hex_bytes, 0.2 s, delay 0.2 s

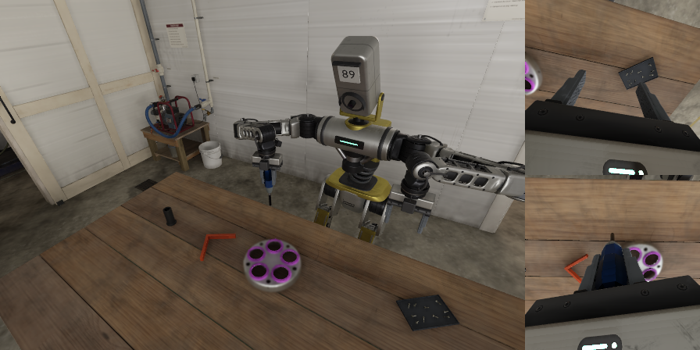R -15 592 878, 0 100 0, 94 0 -34, 33. L 398 592 600, 0 100 0, 83 0 -56, 82. Base. Camera 854, -4 54 84, 100 7 0

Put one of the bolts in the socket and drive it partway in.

8687B48048007FF849C9D7B1797801802803854415881800879
